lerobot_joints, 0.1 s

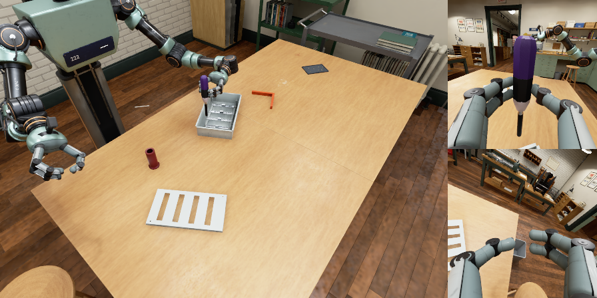R joints 30 29 106 16 -67 74, 701 -401 364, 92 -14 -36, 6 -87 49, 20, tips 0 -19 129, 12 18 131, -12 18 131. L joints 30 25 68 109 -87 10, 607 208 258, 22 -97 -4, -98 -22 1, 24, tips 0 21 145, 12 -20 146, -12 -20 146. Torso joints 689. Base. Camera 1269 -453 877, -45 53 -72, 77 64 -1
{"right_j1.pos": 30.0, "right_j2.pos": 29.3, "right_j3.pos": 105.7, "right_j4.pos": 16.1, "right_j5.pos": -66.6, "right_j6.pos": 73.6, "right_grip.pos": 15, "right_thumb_x.pos": 0.0, "right_thumb_y.pos": -19.1, "right_thumb_z.pos": 129.0, "right_index_x.pos": 11.5, "right_index_y.pos": 17.6, "right_index_z.pos": 130.8, "right_middle_x.pos": -11.5, "right_middle_y.pos": 17.5, "right_middle_z.pos": 130.8, "left_j1.pos": 30.5, "left_j2.pos": 25.0, "left_j3.pos": 67.8, "left_j4.pos": 108.5, "left_j5.pos": -87.3, "left_j6.pos": 10.4, "left_grip.pos": 19, "left_thumb_x.pos": 0.0, "left_thumb_y.pos": 20.9, "left_thumb_z.pos": 145.4, "left_index_x.pos": 11.5, "left_index_y.pos": -20.2, "left_index_z.pos": 146.3, "left_middle_x.pos": -11.5, "left_middle_y.pos": -20.4, "left_middle_z.pos": 146.2, "t1.pos": 689.1, "forward.pos": 0.0, "left.pos": 0.0, "turn_left.pos": 0.0}

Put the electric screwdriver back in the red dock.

{"right_j1.pos": 29.9, "right_j2.pos": 29.3, "right_j3.pos": 105.9, "right_j4.pos": 16.0, "right_j5.pos": -66.7, "right_j6.pos": 73.6, "right_grip.pos": 15, "right_thumb_x.pos": 0.0, "right_thumb_y.pos": -18.4, "right_thumb_z.pos": 129.0, "right_index_x.pos": 11.5, "right_index_y.pos": 17.2, "right_index_z.pos": 130.7, "right_middle_x.pos": -11.5, "right_middle_y.pos": 17.2, "right_middle_z.pos": 130.8, "left_j1.pos": 30.4, "left_j2.pos": 25.2, "left_j3.pos": 67.9, "left_j4.pos": 108.7, "left_j5.pos": -87.2, "left_j6.pos": 10.4, "left_grip.pos": 7, "left_thumb_x.pos": 0.0, "left_thumb_y.pos": -2.0, "left_thumb_z.pos": 135.4, "left_index_x.pos": 11.5, "left_index_y.pos": -1.2, "left_index_z.pos": 139.2, "left_middle_x.pos": -11.5, "left_middle_y.pos": -2.3, "left_middle_z.pos": 140.0, "t1.pos": 689.2, "forward.pos": 7.3, "left.pos": -46.9, "turn_left.pos": 0.0}
